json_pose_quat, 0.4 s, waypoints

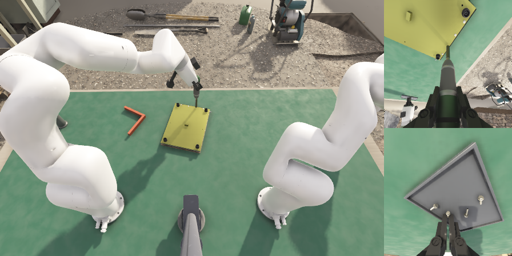R 353 -691 32, -24 29 -93, -78 -63 0, 4. L 543 -32 195, 13 -44 -89, 96 30 0, 29. Camera -90 -1 795, 55 -1 -84, -2 -100 0
{"right": {"position": [0.353, -0.691, 0.032], "rotation": [0.081, -0.886, 0.421, 0.173], "gripper": 0.004}, "left": {"position": [0.543, -0.032, 0.195], "rotation": [0.190, 0.576, 0.782, -0.143], "gripper": 0.029}}

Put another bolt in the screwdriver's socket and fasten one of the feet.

{"right": {"position": [0.353, -0.690, 0.031], "rotation": [0.081, -0.886, 0.422, 0.174], "gripper": 0.006}, "left": {"position": [0.542, -0.031, 0.188], "rotation": [0.189, 0.576, 0.782, -0.141], "gripper": 0.000}}
